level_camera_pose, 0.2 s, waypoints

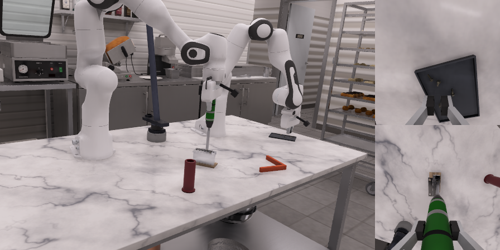R 111 241 1280, 0 100 0, -32 0 -95, 35. L 630 459 1813, 0 100 0, -64 0 -77, 9. Camera 1257, 2 25 97, 100 -6 0
R528560570500600500468500405035 L657615703500600500436500423009

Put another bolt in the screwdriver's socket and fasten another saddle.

R528561570500600500468500405000 L657616703500600500437500423010
